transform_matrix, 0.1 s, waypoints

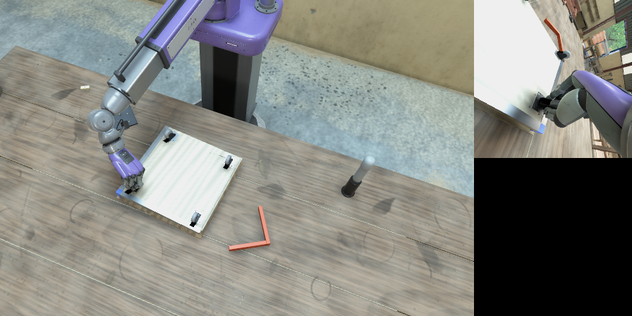R 707 -13 77, 32 -5 -94, 18 98 1, 10, tips 15 33 122, 23 58 122, 6 59 123, -8 29 64, -17 31 56. Base. Camera 1111 439 1107, -51 -14 -85, -35 94 5
matrix: -0.928 0.182 0.324 0.707 0.176 0.983 -0.048 -0.013 -0.327 0.013 -0.945 0.077; gripper: 0.010; thumb: 0.015 0.033 0.122; index: 0.023 0.058 0.122; middle: 0.006 0.059 0.123; ring: -0.008 0.029 0.064; little: -0.017 0.031 0.056
base: 0.000 0.000 0.000

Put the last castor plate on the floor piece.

matrix: -0.929 0.186 0.322 0.708 0.181 0.982 -0.044 -0.013 -0.324 0.017 -0.946 0.071; gripper: 0.000; thumb: 0.017 0.050 0.115; index: 0.022 0.050 0.119; middle: 0.005 0.051 0.119; ring: -0.008 0.029 0.062; little: -0.017 0.031 0.057
